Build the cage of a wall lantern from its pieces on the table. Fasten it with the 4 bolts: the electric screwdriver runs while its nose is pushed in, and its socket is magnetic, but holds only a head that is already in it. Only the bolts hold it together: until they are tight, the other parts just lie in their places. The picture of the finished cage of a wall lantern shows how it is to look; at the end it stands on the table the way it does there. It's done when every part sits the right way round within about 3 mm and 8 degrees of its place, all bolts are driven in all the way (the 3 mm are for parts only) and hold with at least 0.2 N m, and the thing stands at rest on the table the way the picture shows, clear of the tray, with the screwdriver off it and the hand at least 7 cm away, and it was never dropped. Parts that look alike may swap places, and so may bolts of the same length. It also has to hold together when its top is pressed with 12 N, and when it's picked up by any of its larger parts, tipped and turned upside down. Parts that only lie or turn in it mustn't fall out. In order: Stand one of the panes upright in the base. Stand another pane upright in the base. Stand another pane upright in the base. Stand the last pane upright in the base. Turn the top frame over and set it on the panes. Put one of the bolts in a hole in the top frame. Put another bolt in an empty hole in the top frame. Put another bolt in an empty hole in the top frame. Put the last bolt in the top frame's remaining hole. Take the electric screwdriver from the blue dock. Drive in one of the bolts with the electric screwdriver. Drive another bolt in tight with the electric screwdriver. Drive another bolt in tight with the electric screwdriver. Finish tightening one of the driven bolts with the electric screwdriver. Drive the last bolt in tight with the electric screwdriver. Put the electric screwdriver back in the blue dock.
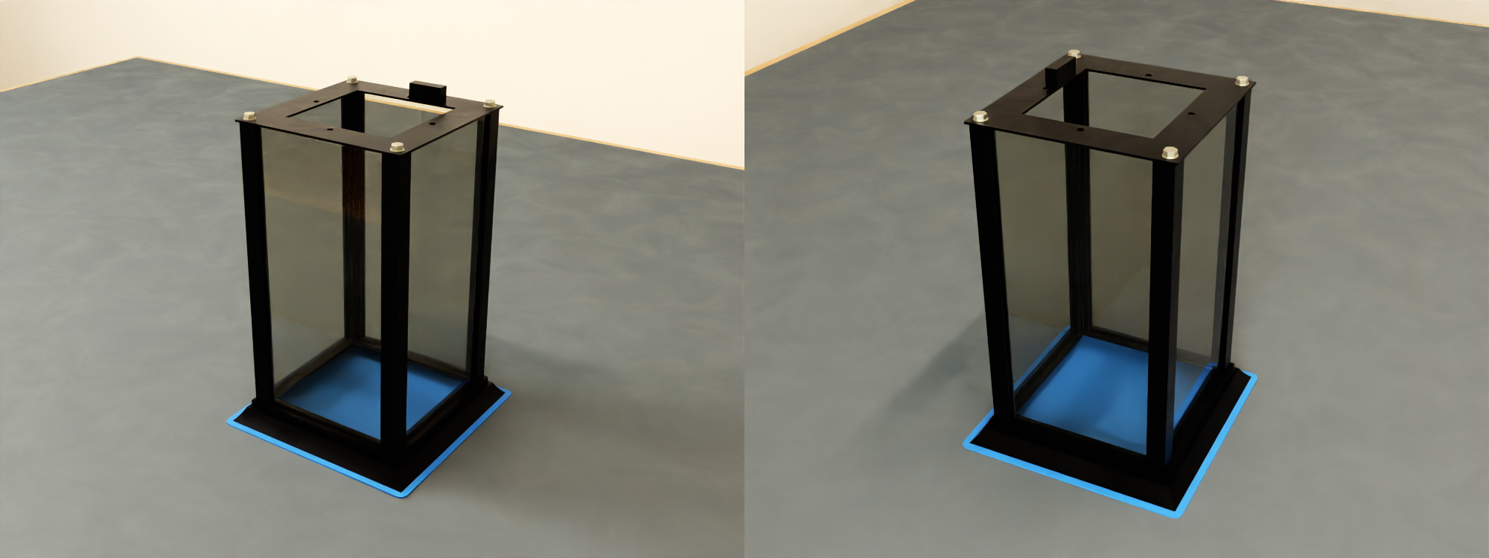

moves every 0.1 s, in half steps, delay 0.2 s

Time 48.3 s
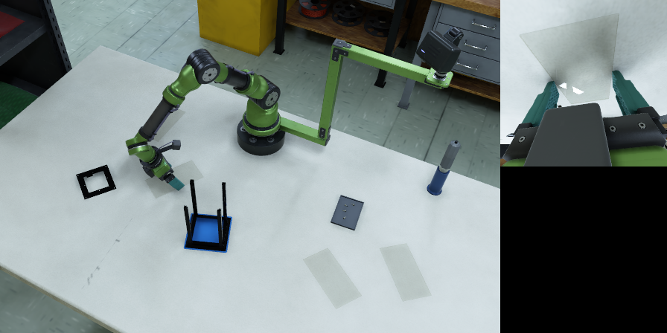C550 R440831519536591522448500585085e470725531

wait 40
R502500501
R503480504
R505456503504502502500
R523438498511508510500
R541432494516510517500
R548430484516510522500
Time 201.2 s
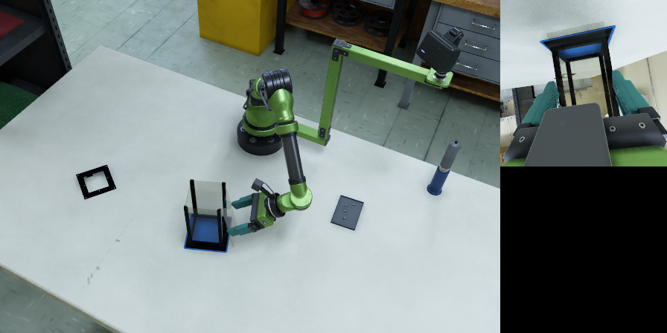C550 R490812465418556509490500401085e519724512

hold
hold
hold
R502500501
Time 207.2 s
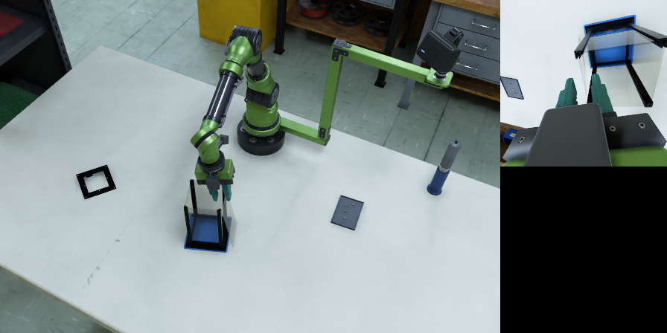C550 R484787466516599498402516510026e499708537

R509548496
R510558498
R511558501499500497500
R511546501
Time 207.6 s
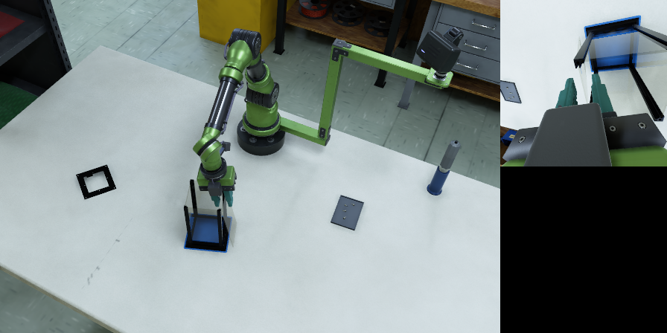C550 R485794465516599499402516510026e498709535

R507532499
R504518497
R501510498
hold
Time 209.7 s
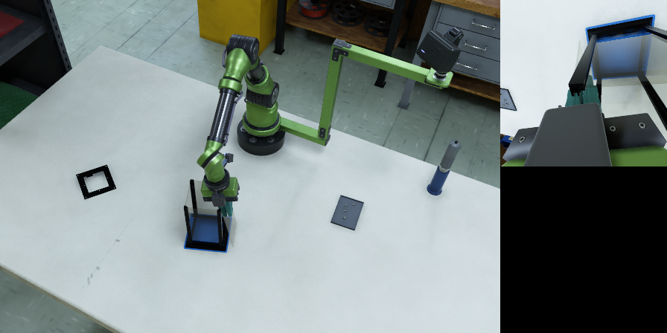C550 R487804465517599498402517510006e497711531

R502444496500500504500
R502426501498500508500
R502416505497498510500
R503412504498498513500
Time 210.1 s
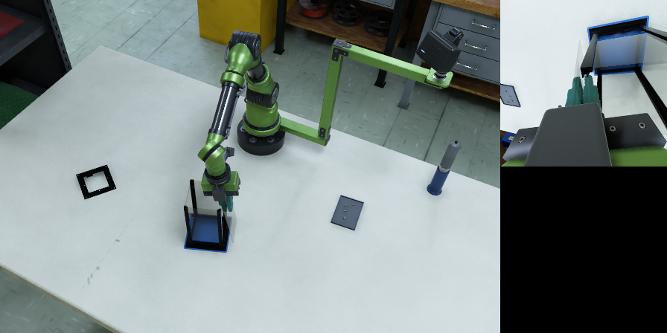C550 R487795465515599498402515510006e498710534

R501410503497498514500
R499406502497498514500
R500404500499500511500
R499408502498500508500
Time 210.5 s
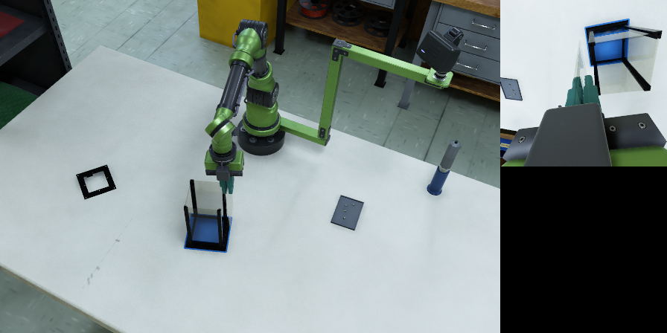C550 R488778465506600496401507508006e503706541

R495420502
R488436501499500502500
R484462501
R484492501
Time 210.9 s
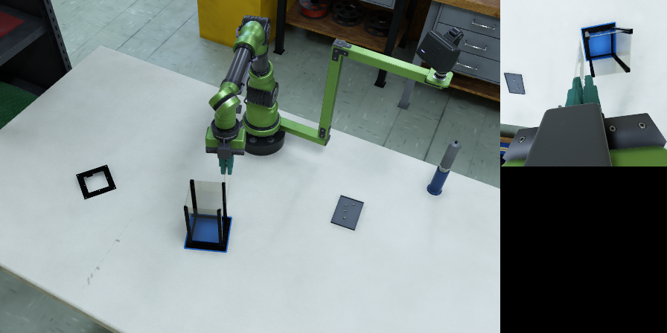C550 R487758466500600495400501508006e505705544

R487508500
R493510501
R497506501
hold
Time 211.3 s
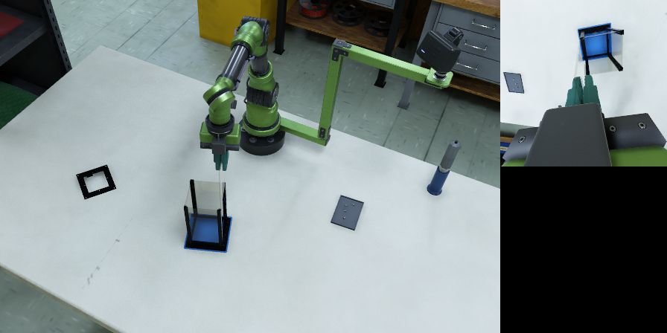C550 R484755466500600495400500508006e504705544

hold
R500500500
hold
hold
R500500500
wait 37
R500502500
R501506498
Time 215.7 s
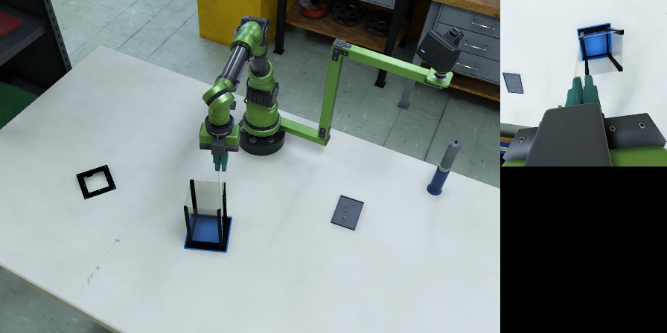C550 R484755466500600495400500508006e504705544

R503508499
R502506501
R501502503
R500500504
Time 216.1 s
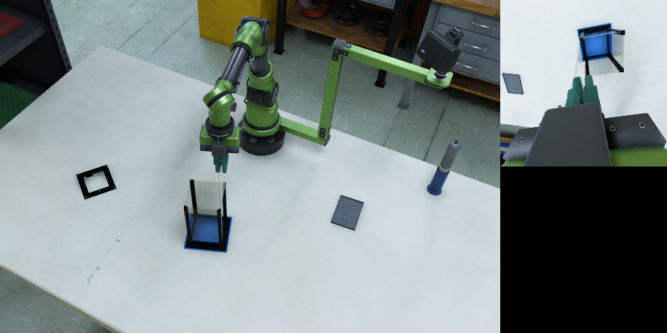C550 R484757466500600495400500508006e504705544

R499500506
R499500506
R499500506
hold
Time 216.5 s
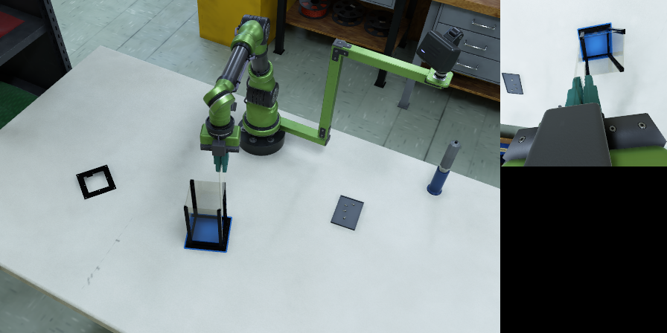C550 R484757467500600494400500508006e505705545

R497500505
R495500504
R495500506
hold
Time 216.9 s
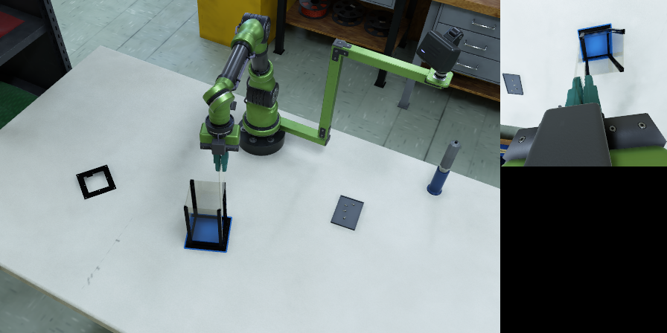C550 R484757467500600492400501508006e505704546

R498500504
R503502504
R504506505
R504510506
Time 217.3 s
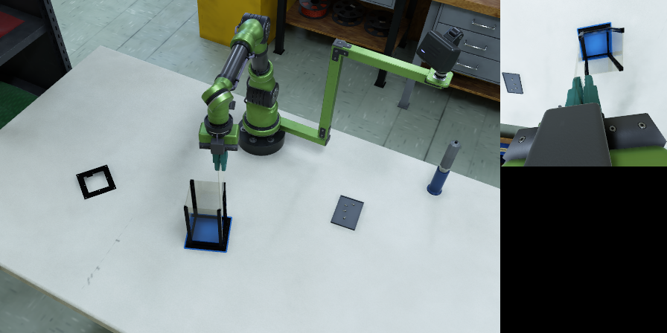C550 R483757468500600493400501508006e505704546

R502512505
hold
R500506504507504499500
hold
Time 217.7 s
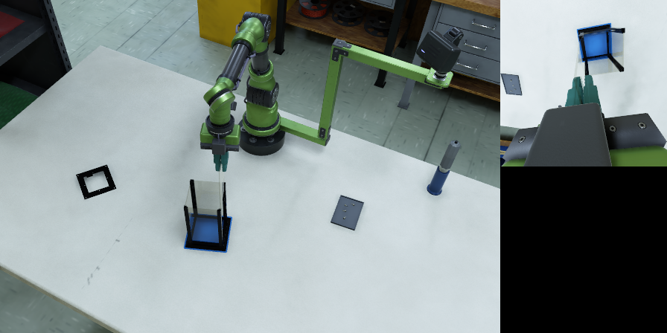C550 R484758468500600492400500508006e505704547

R498506504507506499500
hold
R500508504506504501500
R502506505504500500500
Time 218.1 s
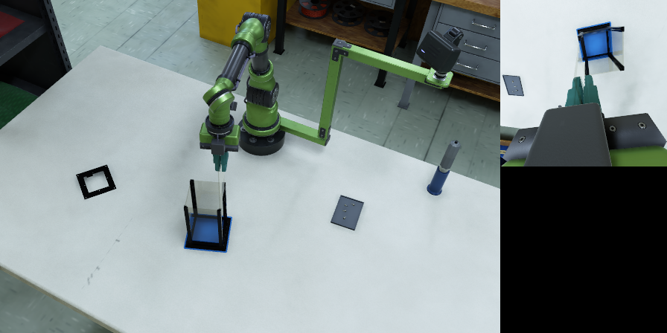C550 R483758468500600493401501511006e505704547

R503506504504496500500
R502508501507496499500
R500508496509500500500
R501510494509500500500
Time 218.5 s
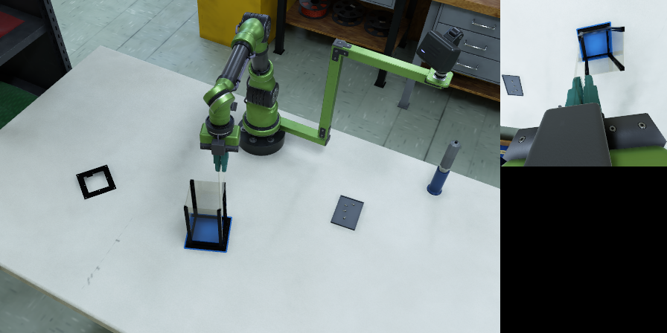C550 R484758468500600493400500510006e505704547

R502510492507500499500
R502508492507500499500
R501506494
R502504496503500499500
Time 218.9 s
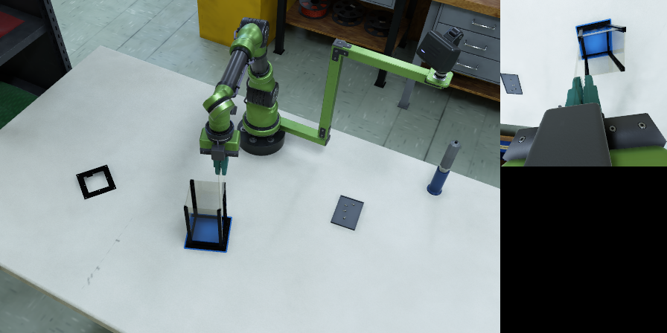C550 R484759466500600498401500510006e504705543

hold
hold
R500498500
hold
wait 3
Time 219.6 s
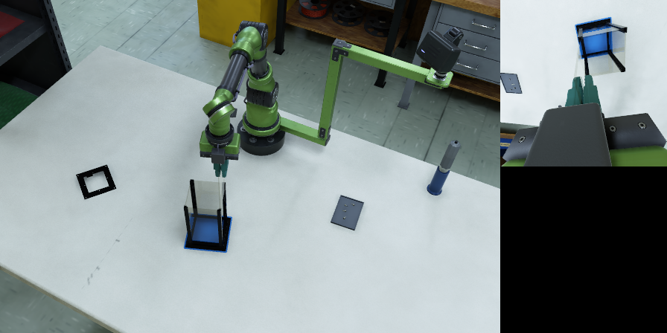C550 R484760465500600501400500510006e503706540

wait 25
R502504501
R502514501
R502524501
R503534499
R503542499
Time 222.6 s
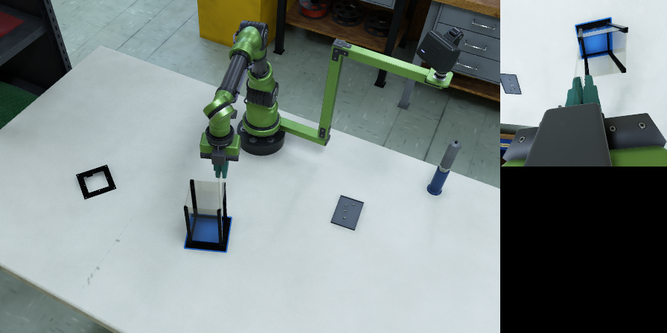C550 R484762466500600501401500510006e504706540

R500546500
R500546500
R500546500
R500546500
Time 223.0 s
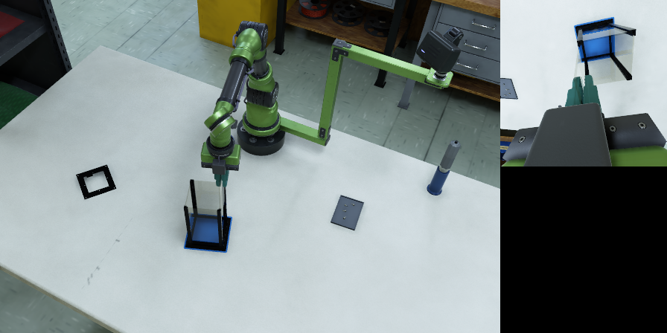C550 R484772465500600501400499510006e503706540

R502546501
R503548499
R503548499
R504548500
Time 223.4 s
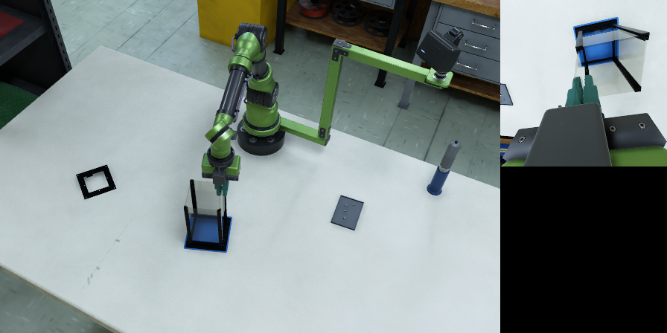C550 R484782466500600501401500510006e503707539

R504548500
R504544500
R503536499
R503530499
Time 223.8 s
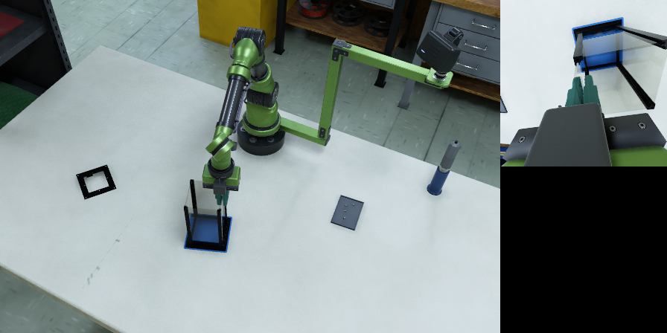C550 R483793465500600501401500510006e502708536

R503526499
R501518498
R501510498
R501506498
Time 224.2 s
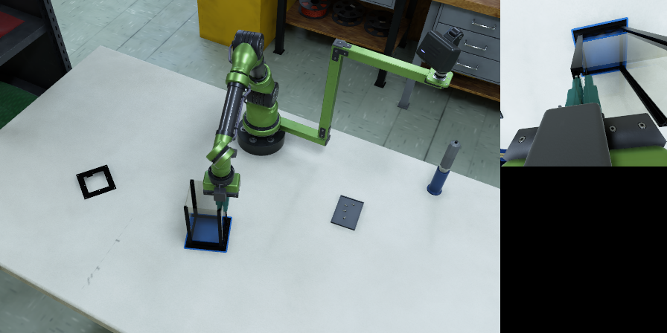C550 R484799465500600501401500510006e501709534

R500506500
R500504500
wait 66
R500506500500500500516
hold
hold
hold
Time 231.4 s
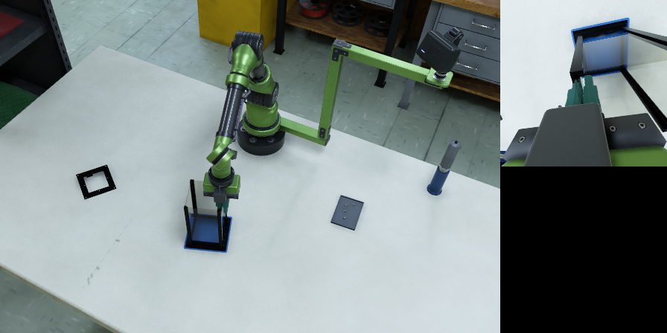C550 R484800465500600500401500510006e500710533

R498500499
hold
R498488499
R498468499
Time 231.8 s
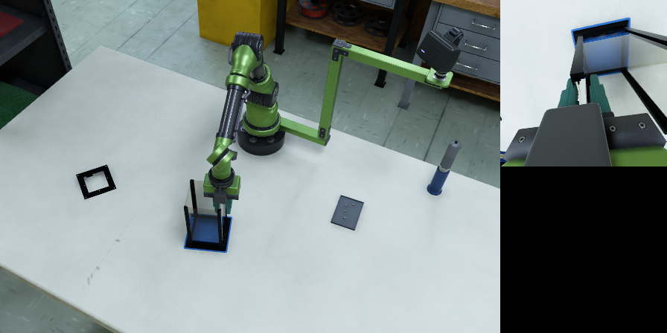C550 R484801465500600500401500510022e500710533

R500444500
R502420501
R489414508502504501500
R458430521502510501500
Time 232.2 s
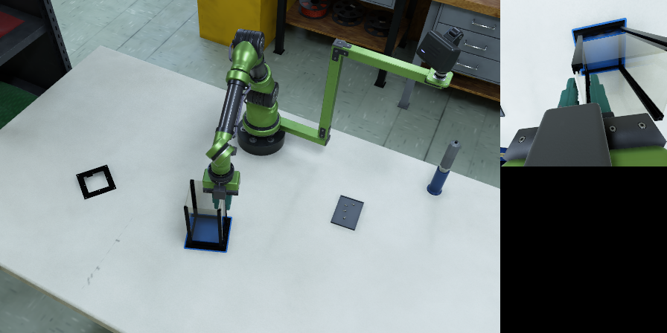C550 R483794465500600500401500510022e501708535

R431454534502516501500
R419476539502520501500
R411488542504522502506
R408494543504524502500
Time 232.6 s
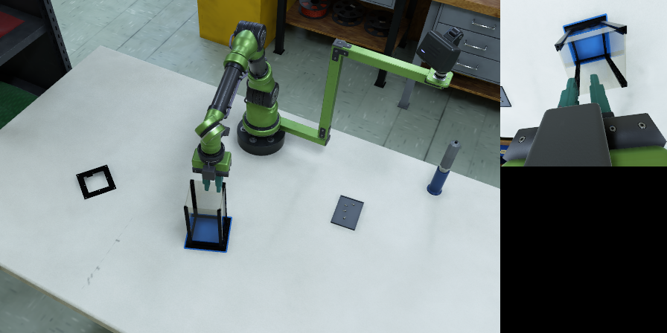C550 R475779470500600501401499517022e501706541

R410498544504524502500
R410506544502522501500
R410514544501522503500
R415520544503522504500
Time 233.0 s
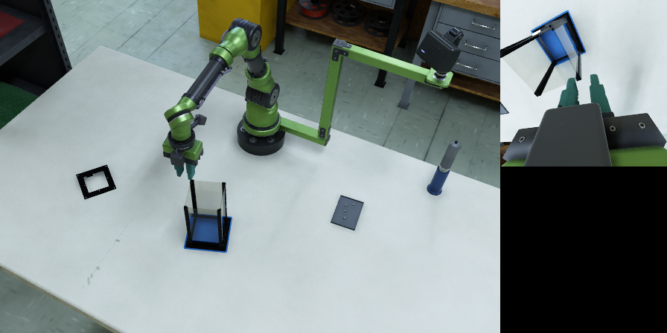C550 R458777478499600503405498532022e497707542

R417522543503522504500
R417526543503522504500
R415528542503522504500
R415530539501522503500
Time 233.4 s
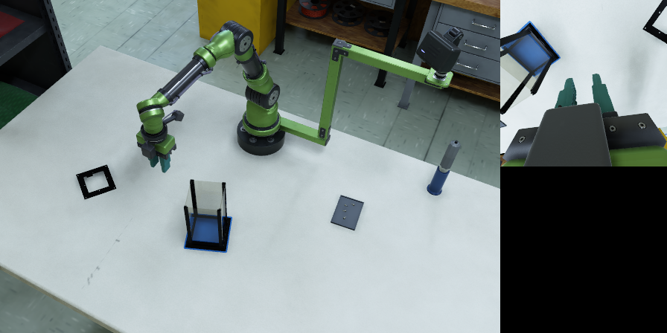C550 R436781489498600505413496550028e491709541

R417532538501522503500
R420538538503522504500
R420542542503520504500
R418546546500520504500
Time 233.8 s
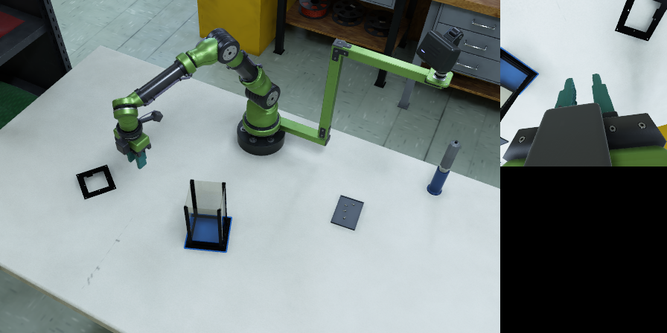C550 R418788498498600507423494564028e482714538

R421546545500520504500
R424546542501518503500
R426548539501518503500
R427554537502518505500
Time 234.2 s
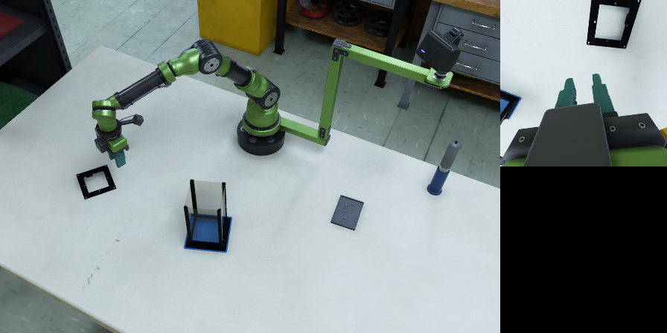C550 R400798508496600508434491575028e470721536

R428560535502518505500
R428564535500518504500
R430564536501518503500
R436560532501516503500
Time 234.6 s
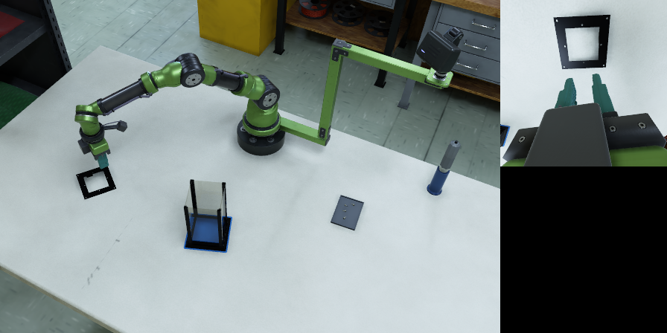C550 R384810516495599510445489583028e458734535

R453554525500512504500
R476544512
R490530502
R496514498500500500500
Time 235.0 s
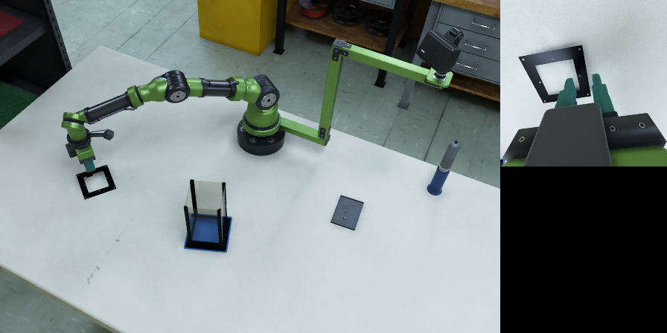C550 R371823523495599512456487589028e447750537

hold
hold
hold
hold
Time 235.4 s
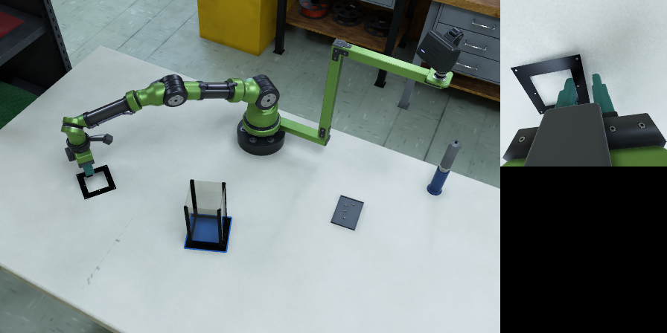C550 R369827524495599511457487589028e445753537

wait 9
R501508498
R503520495
R503522495
R502514496
R501508498
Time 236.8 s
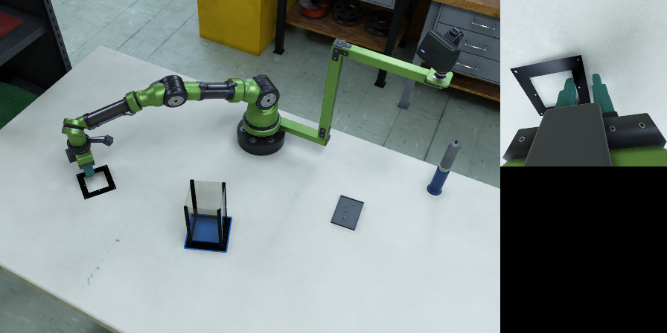C550 R370829523495599511457487589028e445753537

R500506500
hold
hold
R500500500500500500495
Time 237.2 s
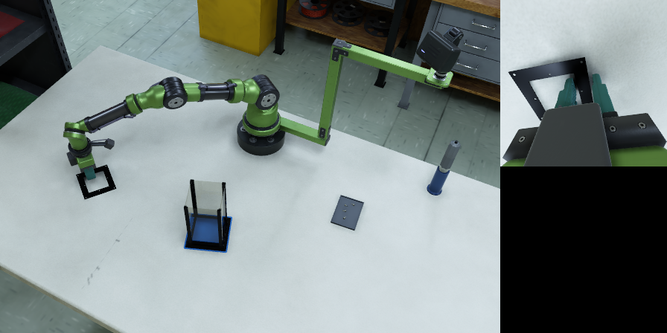C550 R370831523495599512457487589028e445754536

hold
hold
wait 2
R500500500500500500495
hold
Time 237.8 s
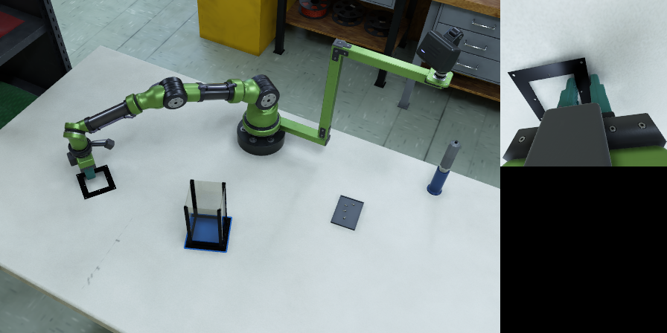C550 R370832523495599511457487589023e445754536

R500500500500500500495
hold
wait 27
R502494501
R504476500
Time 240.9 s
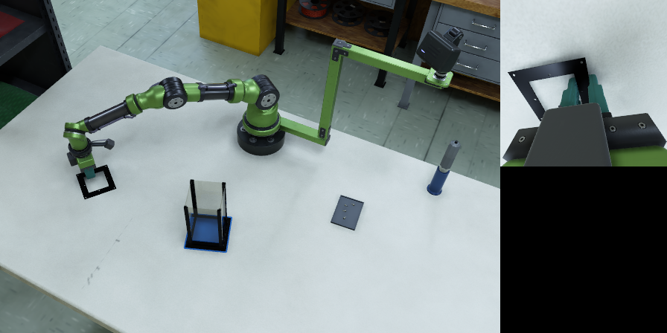C550 R370832523495599511457487589018e445754536

R509456496500504500500
R526440489499514502500
R545432478499522502500
R561432468497530501500
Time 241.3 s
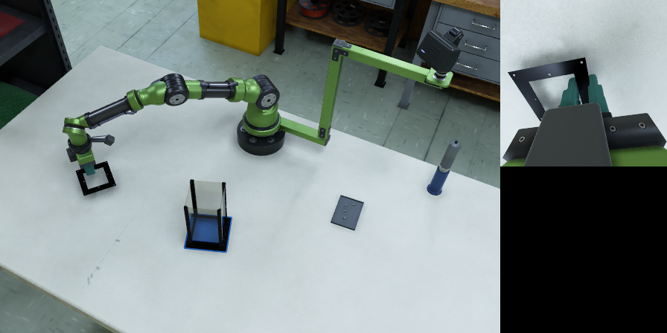C550 R372825522495599511459487590018e447751536

R571434467496534500500
R575438464495536502500
R575442464496538503500
R576444465497538501500
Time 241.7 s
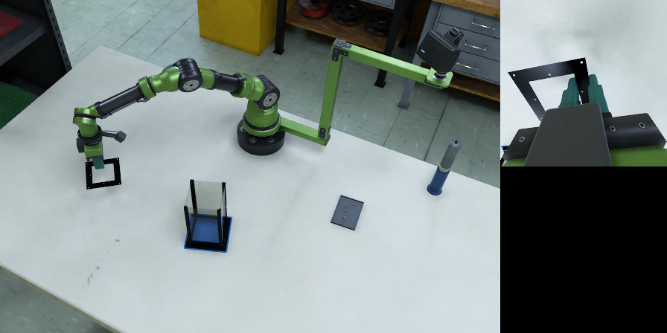C550 R385810515495599510481490598018e458735533

R576446465497540501500
R577450468497540501500e559454508
R579452469496540500500
R579452464496542500500
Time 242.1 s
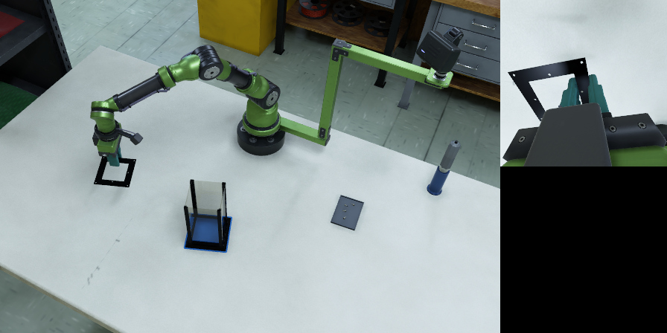C550 R400799508496600509507492599018e472722531

R578454462497542501500
R582458463497542501500
R586462463497544501500
R588468460496544500500
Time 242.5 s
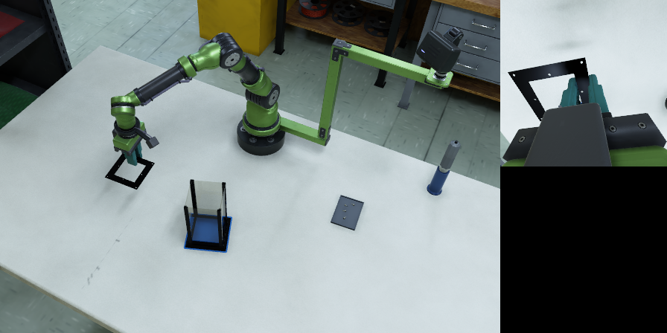C550 R419787500497600507541495591018e485714534

R590472456496544500500
R592474457498546499500
R592476457498546499500
R590480456496546500500
